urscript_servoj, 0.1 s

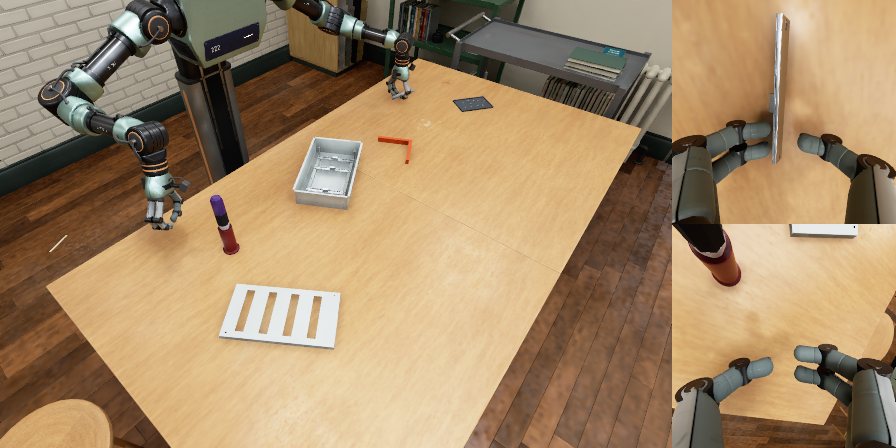R joints -4 69 105 53 -83 75, 457 -538 138, 22 -23 -95, 47 -83 30, 20, tips 0 -19 129, 12 18 131, -12 18 131. L joints 6 56 67 56 -82 147, 404 629 8, 0 -1 -100, 97 -24 1, 26, tips 0 22 129, 12 -21 131, -12 -21 131. Torso joints 691. Base. Camera 1256 -785 877, -45 52 -72, 76 65 -1
servoj([-0.0713, 1.2034, 1.8391, 0.9193, -1.4413, 1.3075]) # right
rq_move(216) # right
set_thumb([0.000, -0.019, 0.129]) # right
set_index([0.012, 0.018, 0.131]) # right
set_middle([-0.012, 0.018, 0.131]) # right
servoj([0.0968, 0.9712, 1.1642, 0.9793, -1.4365, 2.5599]) # left
rq_move(203) # left
set_thumb([0.000, 0.022, 0.129]) # left
set_index([0.012, -0.021, 0.131]) # left
set_middle([-0.012, -0.021, 0.131]) # left
set_torso([0.691])
set_base([0.000, 0.000, 0.0000])

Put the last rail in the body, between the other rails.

set_thumb([0.000, -0.018, 0.129]) # right
set_index([0.012, 0.017, 0.131]) # right
set_middle([-0.012, 0.017, 0.131]) # right
servoj([0.1325, 0.9436, 1.1389, 0.9428, -1.4451, 2.5471]) # left
rq_move(204) # left
set_thumb([0.000, 0.021, 0.129]) # left
set_middle([-0.012, -0.020, 0.131]) # left
set_base([0.000, 0.000, 0.0002])
